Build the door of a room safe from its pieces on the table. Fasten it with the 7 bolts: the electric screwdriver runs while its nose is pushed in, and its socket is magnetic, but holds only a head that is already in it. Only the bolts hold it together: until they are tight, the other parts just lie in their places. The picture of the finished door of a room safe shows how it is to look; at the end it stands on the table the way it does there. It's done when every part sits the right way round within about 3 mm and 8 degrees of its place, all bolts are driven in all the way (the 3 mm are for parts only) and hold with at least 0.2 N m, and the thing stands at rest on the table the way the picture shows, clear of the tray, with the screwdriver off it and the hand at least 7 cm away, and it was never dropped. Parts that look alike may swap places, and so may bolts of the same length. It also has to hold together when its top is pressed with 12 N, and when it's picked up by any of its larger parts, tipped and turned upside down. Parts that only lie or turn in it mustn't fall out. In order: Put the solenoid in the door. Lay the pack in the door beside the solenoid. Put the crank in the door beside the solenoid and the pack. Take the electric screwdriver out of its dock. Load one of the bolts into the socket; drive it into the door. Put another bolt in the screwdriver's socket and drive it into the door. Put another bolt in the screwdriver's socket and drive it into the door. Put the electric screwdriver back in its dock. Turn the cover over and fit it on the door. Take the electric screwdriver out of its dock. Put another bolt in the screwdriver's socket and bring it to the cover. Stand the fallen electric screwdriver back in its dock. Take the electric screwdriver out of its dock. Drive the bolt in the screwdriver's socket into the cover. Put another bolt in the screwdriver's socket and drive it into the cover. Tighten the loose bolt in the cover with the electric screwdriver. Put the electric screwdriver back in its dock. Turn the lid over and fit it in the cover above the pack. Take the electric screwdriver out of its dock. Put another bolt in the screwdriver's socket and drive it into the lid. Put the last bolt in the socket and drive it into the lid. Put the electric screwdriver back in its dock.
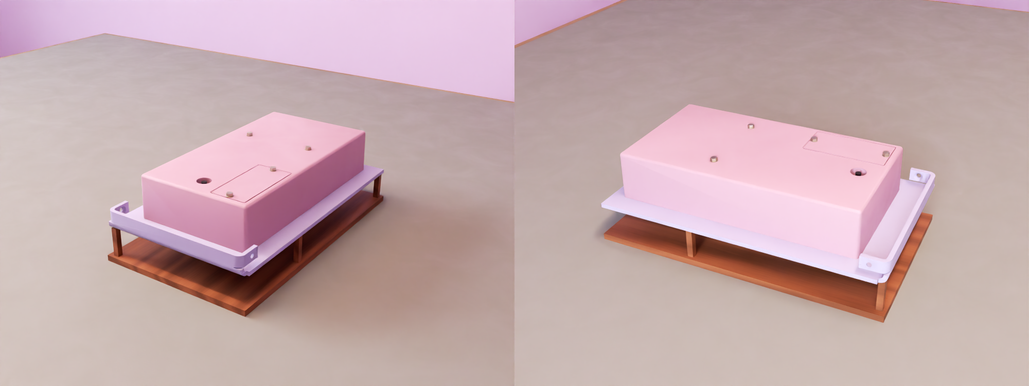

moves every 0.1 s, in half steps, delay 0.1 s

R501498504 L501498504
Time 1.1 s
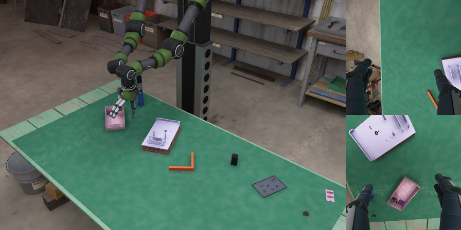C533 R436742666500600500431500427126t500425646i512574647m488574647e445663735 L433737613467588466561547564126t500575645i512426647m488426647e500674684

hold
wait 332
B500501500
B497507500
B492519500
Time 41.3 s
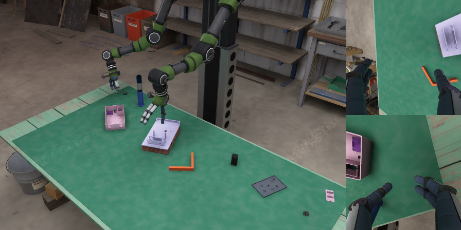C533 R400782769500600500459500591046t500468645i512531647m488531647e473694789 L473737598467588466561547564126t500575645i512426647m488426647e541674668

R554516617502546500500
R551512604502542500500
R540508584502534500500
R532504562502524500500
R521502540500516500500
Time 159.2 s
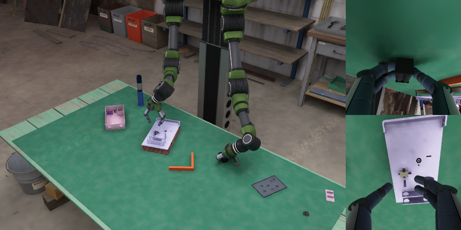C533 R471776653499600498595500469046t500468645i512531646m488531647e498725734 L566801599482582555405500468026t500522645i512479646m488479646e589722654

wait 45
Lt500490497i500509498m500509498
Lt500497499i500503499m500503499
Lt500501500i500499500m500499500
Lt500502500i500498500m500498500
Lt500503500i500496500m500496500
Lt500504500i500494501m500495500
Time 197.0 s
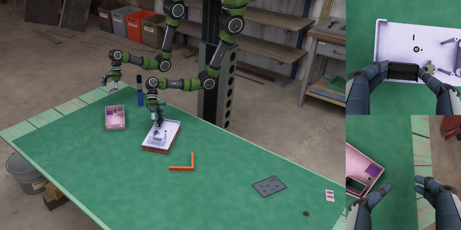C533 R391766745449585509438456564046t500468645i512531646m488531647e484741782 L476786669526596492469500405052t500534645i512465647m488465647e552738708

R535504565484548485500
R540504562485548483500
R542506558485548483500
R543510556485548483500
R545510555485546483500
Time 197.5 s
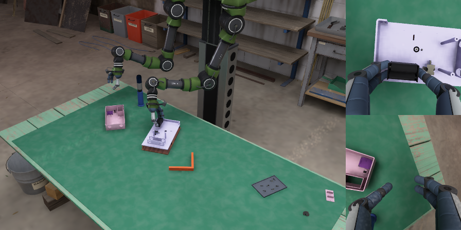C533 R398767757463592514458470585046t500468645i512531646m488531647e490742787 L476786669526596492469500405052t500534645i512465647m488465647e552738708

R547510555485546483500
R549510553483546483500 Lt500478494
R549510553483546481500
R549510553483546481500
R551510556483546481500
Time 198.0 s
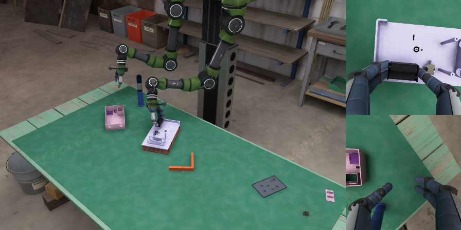C533 R407770768479597513484484597046t500468645i512531646m488531647e497743790 L476786669526596492469500405052t500534645i512465647m488465647e552738708

R551512556481546480500
R553512556481544480500
R550510551483540483500
R543510544484534485500
R534506535488526488500
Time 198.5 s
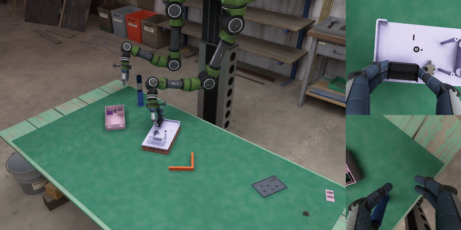C533 R417772778494600504512496599046t500468645i512531646m488531647e505744791 L476786669526596492469500405052t500534645i512465647m488465647e552738708

R526506525492520490500
R517502517495512493500
R510502510
hold
hold
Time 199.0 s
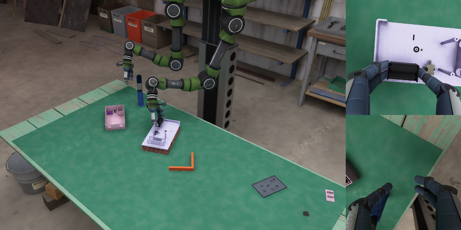C533 R421773782500600500523500597046t500468645i512531646m488531647e507744790 L476786669526596492469500405052t500534645i512465647m488465647e552738708

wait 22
L502500500t500481496i500517497m500517497
L502508498502500500500t500485497i500514497m500514497
L503514496t500488498i500512498m500512498
L503520494504498501500t500489498i500511498m500510498
L503520496t500490499i500509499m500509499
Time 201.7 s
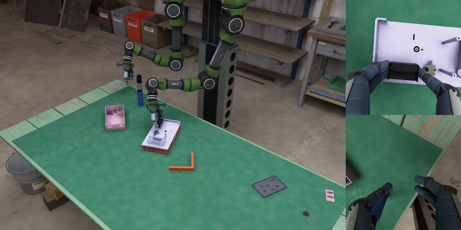C533 R421773783500600500523500597046t500468645i512531646m488531647e507744790 L476788669526596493469501405053t500535645i512465647m488465647e552738708

L503518496t500491499
L502514498t500491499m500508499
L504510499500500502500t500491499i500508499
L504508499m500507499
Lt500492499i500507499
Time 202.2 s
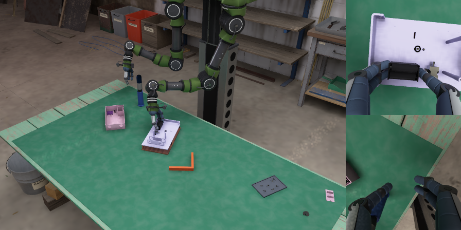C533 R421773783500600500523500597046t500468645i512531646m488531647e507744790 L476791668525597494469502405053t500536645i512465647m488465647e552738708

hold
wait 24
L502500500
L502496500
L502494502
L504492503
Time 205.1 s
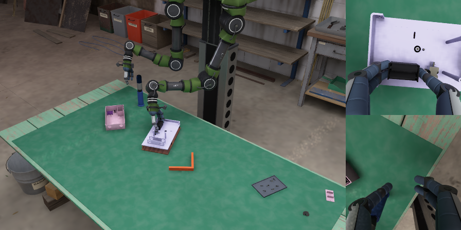C533 R421773783500600500523500597046t500468645i512531646m488531647e507744790 L476791668525597493469502405053t500536645i512465647m488465647e552738708

L504496503m500506499
L504500503
hold
hold
hold
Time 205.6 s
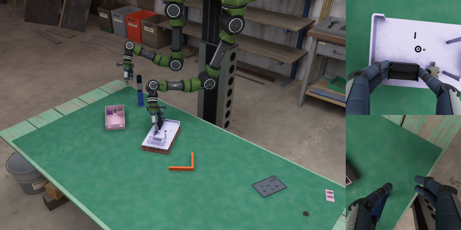C533 R421773783500600500523500597046t500468645i512531646m488531647e507744790 L477791669525597494469502405054t500536645i512465647m488465647e553738708

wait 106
Lt500493499i500505500m500505500
Lt500497500i500502500m500502500
Lt500501500i500499500m500499500
Lt500502500i500498500m500498500
Lt500503500i500497500m500497500
Lt500504500i500496500m500496500
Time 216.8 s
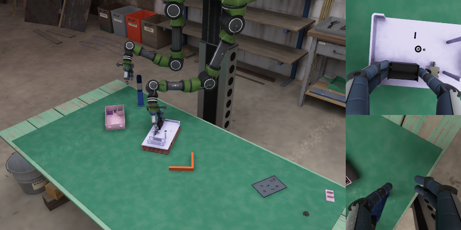C533 R421773783500600500523500597046t500468645i512531646m488531647e507744790 L477791669525597494469502405059t500538646i512462647m488462647e553738708

L502500500t500504500i500496500m500496500
hold
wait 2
L502496500
L500480500
L496458501t500504500i500497500m500497500
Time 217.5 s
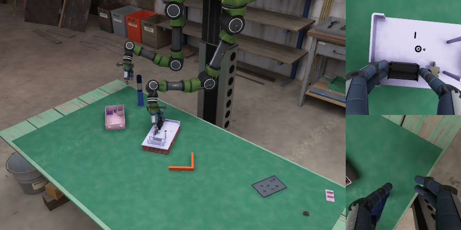C533 R421773783500600500523500597046t500468645i512531646m488531647e507744790 L476791669525597494469502405065t500542646i512459647m488459647e552738708

L487436504503504507500t500509500i500491500m500491500
L480428509506510513500
L481466507509512520500
L485516503508514522500
L494550501t500501500
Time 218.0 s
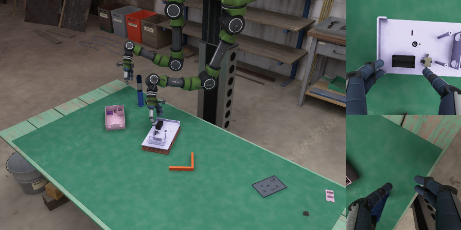C533 R421774783500600500523500597046t500468645i512531646m488531647e507744790 L473783670517598496464502407082t500550646i512451647m488451647e554738708

L498554500504506511500
L500536500
hold
hold
hold
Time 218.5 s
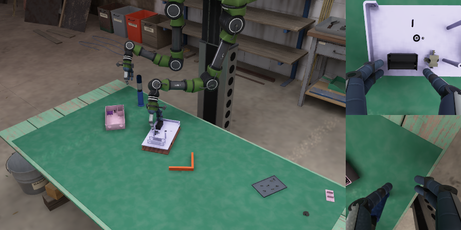C533 R421773783500600500523500597046t500468645i512531646m488531647e507744790 L472790670512599497462502408083t500551646i512451647m488451647e556739708

hold
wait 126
R492498488 L502484500
R480498476 L500464502
R459496456 L498440502
R441496441 L500426502
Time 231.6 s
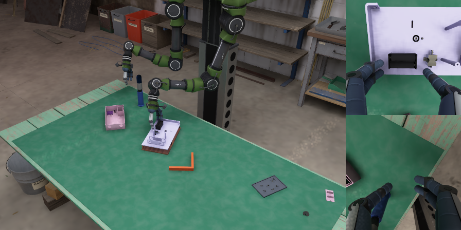C533 R418773780500600500523500597046t500468645i512531646m488531647e504744791 L472786670512599497462502408083t500551646i512451647m488451647e556739708

R428496426 L504428499
R423498417 L508440499
R427498418 L509460497
R436496428500502502500
R449496442 L504490499
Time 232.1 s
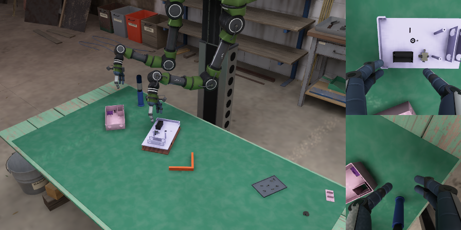C533 R404773765501600500523500597046t500468645i512531646m488531647e490742789 L472775670512599497462502408083t500551646i512451647m488451647e555738707

R463496459
R478496474
hold
hold
hold
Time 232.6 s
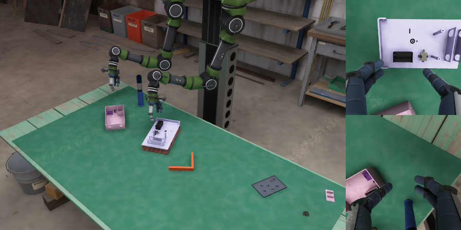C533 R399773759500600500524500597046t500468645i512531646m488531647e485742788 L472775670512599497462502408083t500551646i512451647m488451647e555738707

R502498500
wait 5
B501506500
B503517500
B505530500
B507542500
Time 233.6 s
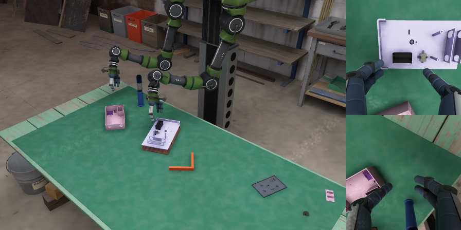C533 R400774757500600499524501597046t500468645i512531646m488531647e489742783 L474775667513599497461502408083t500551646i512451647m488451647e558738702

B508552500
B509559500
B510564500
B511567499
B511567499
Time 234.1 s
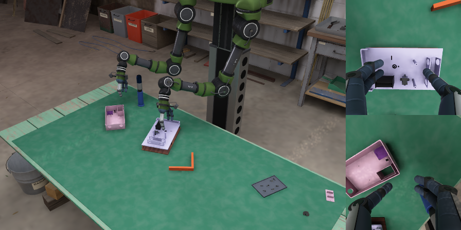C533 R419773733500600500524500597046t500468645i512531646m488531647e508742759 L493775643512599497462502408083t500551646i512451647m488451647e577738678

B510565500
B509560500
B508553500
B507544500
B506533500
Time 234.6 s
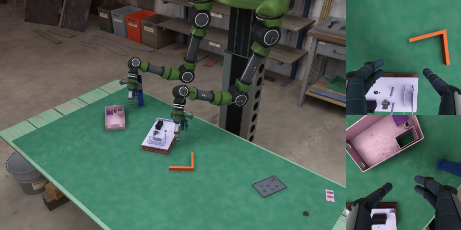C533 R438773708500600500524500597046t500468645i512531646m488531647e525742735 L512775618512599498461502408083t500551646i512451647m488451647e595738655

B504521500
hold
hold
hold
hold
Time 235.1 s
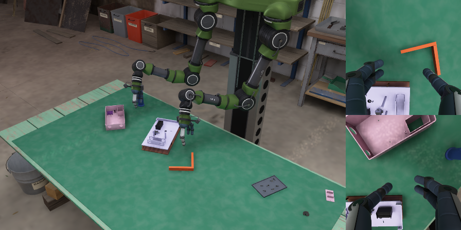C533 R442773702500600500524500597046t500468645i512531646m488531647e529742731 L516775613512599497461502408083t500551646i512451647m488451647e598738650

hold
hold
hold
hold
hold
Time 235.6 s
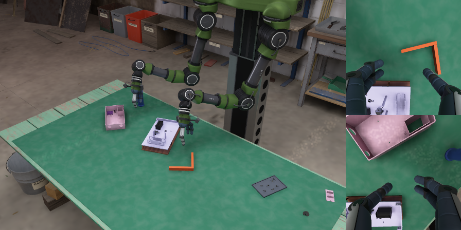C533 R442773702500600500524500597046t500468645i512531646m488531647e529742731 L516775612512599497461502408083t500551646i512451647m488451647e598738650

hold
hold
hold
hold
hold
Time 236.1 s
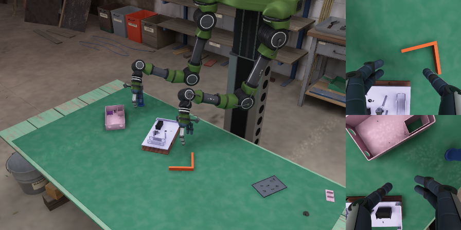C533 R442773703500600500524500597046t500468645i512531646m488531647e529742731 L516775613512599497461502408083t500551646i512451647m488451647e598738650

hold
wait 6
L516500491500496500500
L535502476500490502500
L561506454500482502500
L584510438500474502500
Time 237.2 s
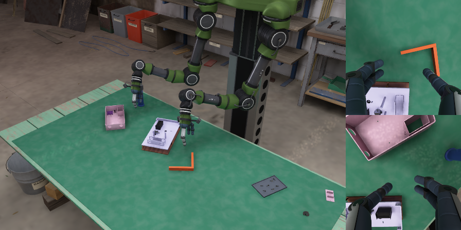C533 R442773703500600500524500597046t500468645i512531646m488531647e529742731 L521775609512599498467502406083t500551646i512451647m488451647e600739650

L601512424498468502500
L608512418498464502500
L611512412498464502500
L612512408497464504500
L612512406497464504500
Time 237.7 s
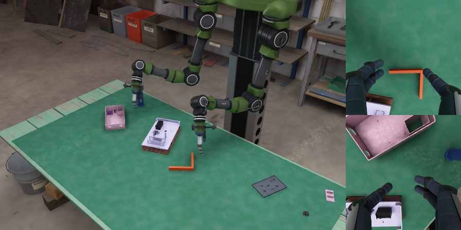C533 R442773703500600500524500597046t500468645i512531646m488531647e529742731 L539778594510599500487501401083t500551646i512451647m488451647e611742649

L614512407498462502500
L614510407498462502500
L613512410498462502500
L613512410498464502500
L613510410496464501500
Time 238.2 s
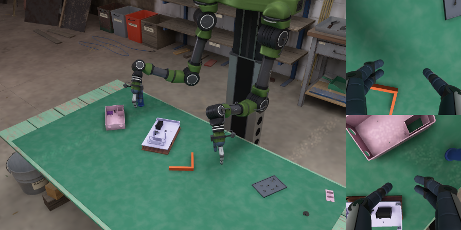C533 R442773702500600500524500597046t500468645i512531646m488531647e529742731 L563780574508600501515500401083t500551646i512451647m488451647e618743649

L613510410496464501500
L613510410496464501500
L614510408498464502500
L614510408498464502500
L614510407497462504500
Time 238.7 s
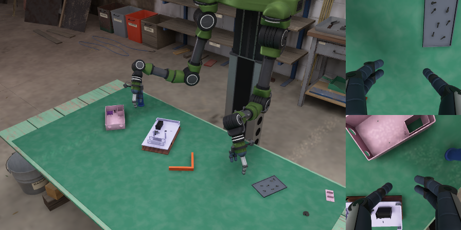C533 R442773702500600500524500597046t500468645i512531646m488531647e529742731 L583782558506600502536499407083t500551646i512451647m488451647e619742645

L612508408498462502500
L612508408498462502500
L610506408496464501500
L611508410496464501500
L613510410498464502500
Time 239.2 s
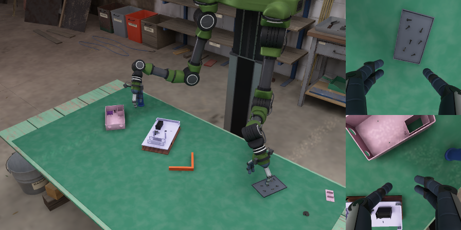C533 R442773702500600500524500597046t500468645i512531646m488531647e529742731 L604784540504600502559499419083t500551646i512451647m488451647e620740634

L611512410498464502500
L611512410498464502500
L609510410498464502500
L611506410496462501500
L611506412496464501500
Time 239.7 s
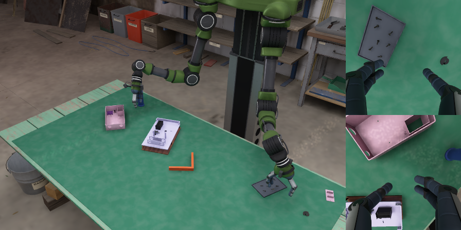C533 R442773702500600500524500597046t500468645i512531646m488531647e529742731 L625787522502600502577500436083t500551646i512451647m488451647e623735618

L608508416496464501500
L597508424498468502500
L585506434498472502500
L566504449498478502500
L549502462498484502500
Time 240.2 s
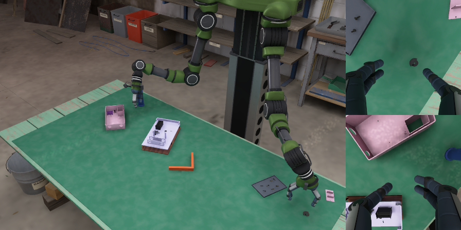C533 R442773702500600500524500597046t500468645i512531646m488531647e529742731 L644789507500600501589501454083t500551646i512451647m488451647e628725601

L530500477498490500500
L518498489498494500500
hold
hold
hold
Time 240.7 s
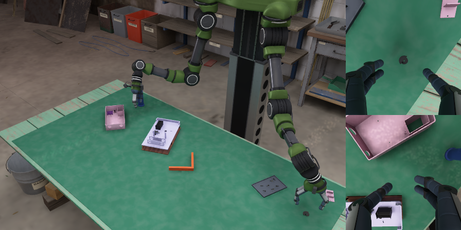C533 R442773702500600500524500597046t500468645i512531646m488531647e529742731 L648789504500600500591500458083t500551646i512451647m488451647e630722597

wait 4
Lt500501500i500498500m500498500
Lt500507501i500493501m500493501
Lt500514502i500485501m500487501
Lt500519501i500481500m500480500
Lt500517499i500487500m500486500
Li500490498m500489498
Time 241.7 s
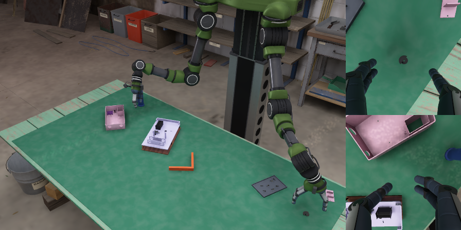C533 R442773702500600500524500597046t500468645i512531646m488531647e529742731 L648789504500600500591500458123t500571647i512431648m488431648e630722597

Li500495499
hold
Lm500499500
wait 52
L500508502t500492500i500509500m500508500
L500524502500498500500t500488500i500512500m500512500
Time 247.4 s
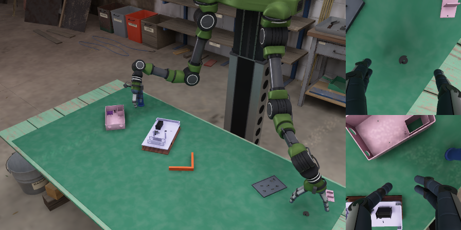C533 R442773702500600500524500597046t500468645i512531646m488531647e529742731 L648789504500600500591500458126t500573646i512428647m488428647e630722597

L500532502t500489499i500511499m500511499
Lt500490499i500510499m500510499
L500512502t500489500i500511500m500511500
Lt500488500i500512500m500512500
L500514502500498500500t500488500i500512500m500512500
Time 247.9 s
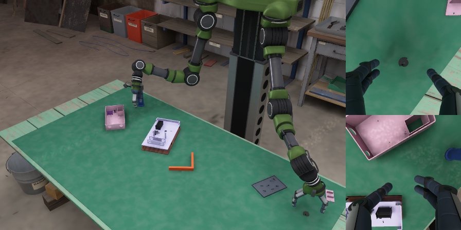C533 R442773702500600500524500597046t500468645i512531646m488531647e529742731 L648794504500600500591500459089t500554646i512448647m488448647e630721596

L499542504500496500500t500489496i500512495m500512495
L500564502t500488491i500512490m500512490
L500570502500496500500t500486485i500513485m500513485
L500558500t500488488i500511489m500511489
L500540502t500489493i500511494m500511494
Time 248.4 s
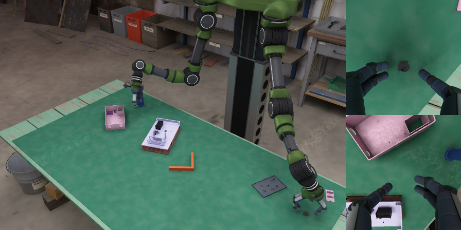C533 R442773702500600500524500597046t500468645i512531646m488531647e529742731 L648804504500600501592500461048t500533632i512469632m488469632e630716591

L500522502t500501500i500499500m500499500
Lt500496498i500504499m500504499
Lt500493497i500506498m500506498
Lt500490496i500509497m500509497
Lt500493498i500505498m500505498
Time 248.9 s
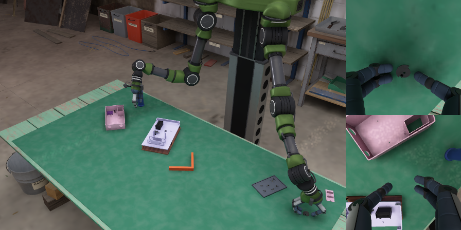C533 R442773702500600500524500597046t500468645i512531646m488531647e529742731 L648807503500600500592500461032t500525628i512476630m488476630e630713588

Lt500494498i500506498m500506498
Lt500495499i500505499m500505499
hold
L501498504t500496500i500504500m500504500
Li500504500m500504500
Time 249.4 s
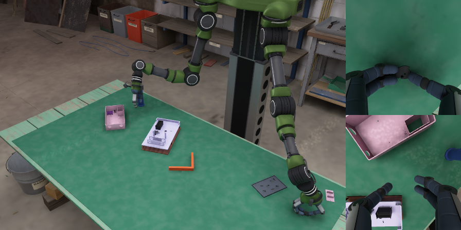C533 R442773702500600500524500597046t500468645i512531646m488531647e529742731 L648807503500600500592500461018t500517626i512482629m488483628e630713588

Lt500496499
Li500505499m500505499
Lt500495498
Li500505498
Lm500505498
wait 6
L502496502
L502482502
L502462500
